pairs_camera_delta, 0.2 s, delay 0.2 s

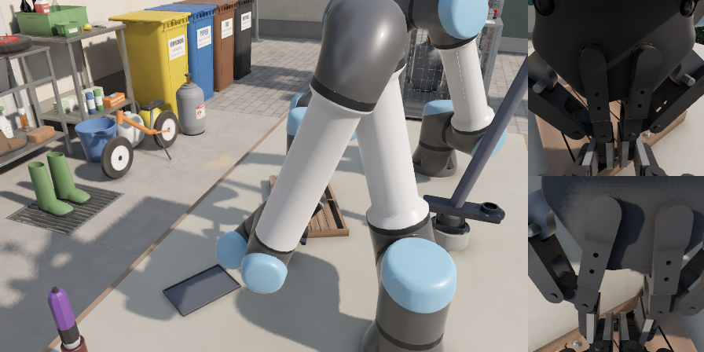R 89 118 1145, 0 89 46, -90 -20 39, 4. L 80 129 1134, 51 -8 86, 84 24 -48, 31. Camera 1454, -2 -88 -47

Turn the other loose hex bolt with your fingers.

R: position x=+6 y=+17 z=+13 rotation rx=+0.3 ry=-0.7 rz=-1.3 grip=-4 | L: position x=-2 y=+0 z=+0 rotation rx=+0.0 ry=+0.8 rz=+0.3 grip=-31
